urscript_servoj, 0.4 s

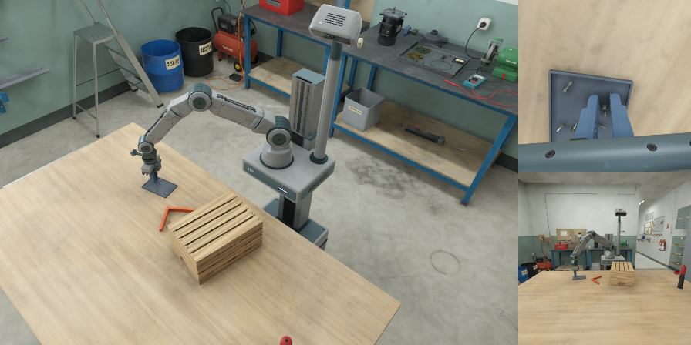R joints 48 56 3 82 -4 42 -159, 478 -430 18, 0 0 -100, -90 -44 0, 13. Torso joints 507. Base. Camera 1187 840 1351, -56 -47 -68, -66 75 2
servoj([0.8326, 0.9836, 0.0547, 1.4264, -0.0751, 0.7295, -2.7713])
rq_move(225)
set_torso([0.507])
set_base([0.000, 0.000, 0.0000])

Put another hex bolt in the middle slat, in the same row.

servoj([0.8310, 0.9876, 0.0542, 1.4293, -0.0759, 0.7216, -2.7690])
